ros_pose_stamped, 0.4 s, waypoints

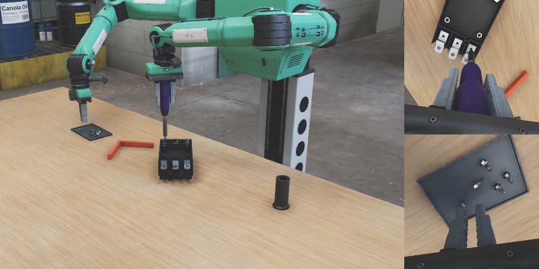R 550 -455 817, 2 7 -100, 36 93 7, 12. L 515 -42 974, 0 0 -100, 87 -50 0, 34. Camera 1588 1117 1479, -68 -63 -37, -68 73 1
right_pose: {position: {x: 0.5499, y: -0.4550, z: 0.8168}, orientation: {x: 0.184, y: 0.982, z: 0.034, w: 0.003}}
right_gripper: {position: 0.0118}
left_pose: {position: {x: 0.5148, y: -0.0418, z: 0.9745}, orientation: {x: 0.866, y: 0.500, z: 0.001, w: 0.000}}
left_gripper: {position: 0.0345}

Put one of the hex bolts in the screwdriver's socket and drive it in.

right_pose: {position: {x: 0.5451, y: -0.4641, z: 0.7938}, orientation: {x: 0.263, y: 0.965, z: -0.001, w: -0.002}}
right_gripper: {position: 0.0218}
left_pose: {position: {x: 0.5149, y: -0.0422, z: 0.9756}, orientation: {x: 0.866, y: 0.500, z: 0.001, w: 0.000}}
left_gripper: {position: 0.0004}
